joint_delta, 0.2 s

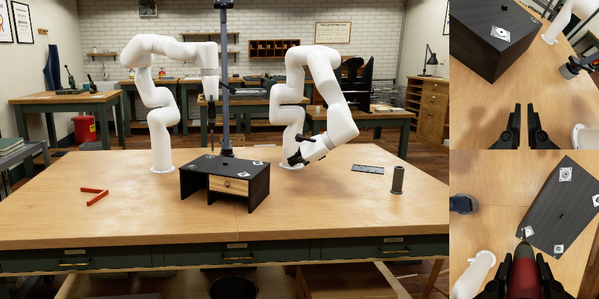R joints 51 -28 -2 126 -1 81 -43, 287 -75 335, 1 2 -100, 100 4 1, 36. L joints 3 5 -21 138 41 83 -121, 361 267 132, -30 -76 -57, -90 3 44, 10. Camera 1756 -84 585, -96 4 -27, 5 100 -1

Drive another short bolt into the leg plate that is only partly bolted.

R496488496515496499494464 L481521476459446492588500
